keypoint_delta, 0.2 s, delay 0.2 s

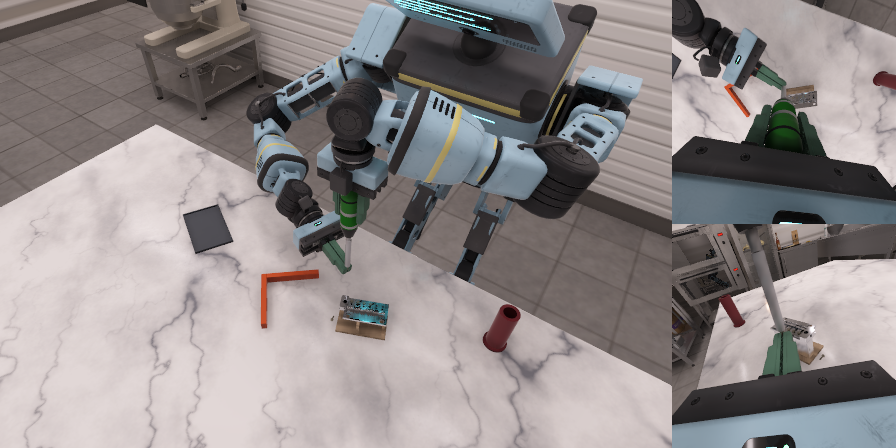R 24 701 567, 56 18 -81, -83 1 -56, 1. L 31 533 558, 0 100 1, 84 0 -55, 35. Base. Camera 798, 1 71 70, 100 -1 0

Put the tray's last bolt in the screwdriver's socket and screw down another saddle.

R500499501496500496504500502 L501499501464501510535501484
